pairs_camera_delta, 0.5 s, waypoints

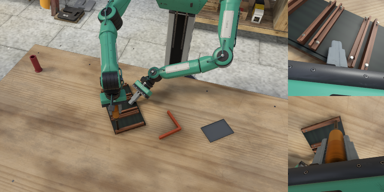R -135 72 1151, 0 64 77, -97 17 -15, 33. L -73 35 1387, -66 75 4, -64 -59 49, 0. Base. Camera 1122, 0 -64 -77

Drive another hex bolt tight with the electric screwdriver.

R: position x=+0 y=+5 z=+5 rotation rx=+0.2 ry=+0.1 rz=+0.0 grip=-10 | L: position x=+1 y=+6 z=+8 rotation rx=+1.1 ry=+0.7 rz=-0.8 grip=+3
